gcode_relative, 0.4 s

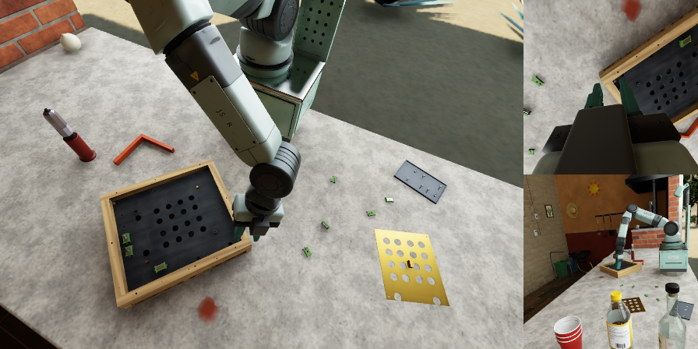R 440 151 109, 23 -11 -97, 51 -84 21, 33. Camera 604 231 644, -51 -19 -84, -44 89 6

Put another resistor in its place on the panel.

G91 G1 X-29.2 Y63.5 Z-11.5 A6.3 B1.1 C-26.9 S33.1
